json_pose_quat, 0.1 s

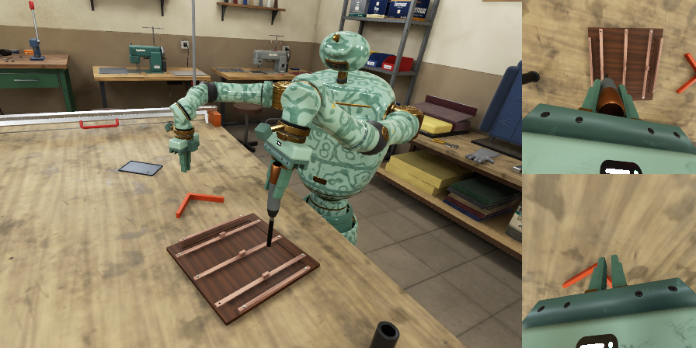R 539 -370 90, 0 0 -100, -98 -17 0, 10. L 708 103 260, 19 -11 -98, -47 -88 1, 30. Base. Camera 1234 403 598, -75 -48 -45, -57 82 8
{"right": {"position": [0.539, -0.370, 0.090], "rotation": [0.000, -0.766, 0.643, 0.003], "gripper": 0.010}, "left": {"position": [0.708, 0.103, 0.260], "rotation": [0.029, 0.965, -0.241, 0.103], "gripper": 0.030}, "base": [0.000, 0.000, 0.000]}

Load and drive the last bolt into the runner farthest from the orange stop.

{"right": {"position": [0.543, -0.418, 0.083], "rotation": [-0.001, -0.766, 0.643, 0.001]}, "left": {"position": [0.708, 0.104, 0.261], "gripper": 0.000}}
